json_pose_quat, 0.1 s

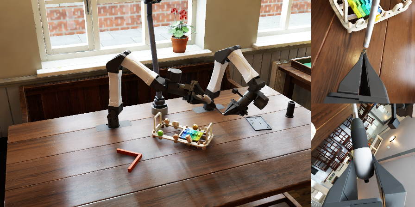R 345 121 218, 59 79 -14, -57 53 62, 34. L 327 250 105, 1 -75 -66, -99 -9 8, 2. Camera 1708 -642 952, -84 30 -44, 34 94 -1
{"right": {"position": [0.345, 0.121, 0.218], "rotation": [0.455, -0.093, 0.748, 0.474], "gripper": 0.034}, "left": {"position": [0.327, 0.250, 0.105], "rotation": [0.302, 0.682, -0.605, 0.278], "gripper": 0.002}}

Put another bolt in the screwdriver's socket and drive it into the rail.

{"right": {"gripper": 0.024}, "left": {"position": [0.327, 0.247, 0.108], "rotation": [0.304, 0.681, -0.605, 0.279], "gripper": 0.000}}
